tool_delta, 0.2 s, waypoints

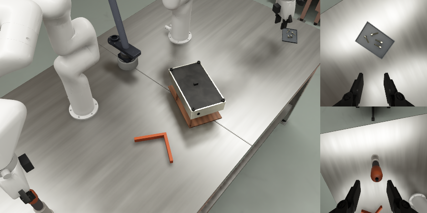R -381 819 351, 0 100 0, -63 0 78, 55. L 619 956 1304, 15 99 5, 33 0 -94, 43. Camera 1065, 0 79 62, 100 0 0

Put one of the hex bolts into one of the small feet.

R500500499500499500500 L572477529507501454499
